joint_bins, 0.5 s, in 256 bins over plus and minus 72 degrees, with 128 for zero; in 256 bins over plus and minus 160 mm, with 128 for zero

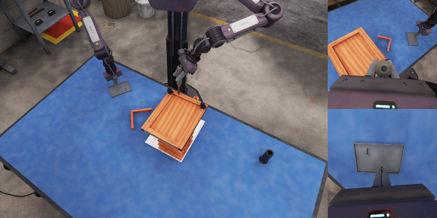R joints 56 56 -120 85 -30 -13 -107, 318 -348 38, -1 0 -100, 70 -72 -1, 2. L joints 42 62 -62 122 -49 -18 70, 429 97 321, 30 -51 -81, -86 -51 0, 29. Torso joints 936. Base. Camera 1208 247 1186, -54 -16 -83, -23 97 -4

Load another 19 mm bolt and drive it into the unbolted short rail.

128 128 128 128 128 128 128 10 128 128 128 127 128 128 127 0 128 128 128 128
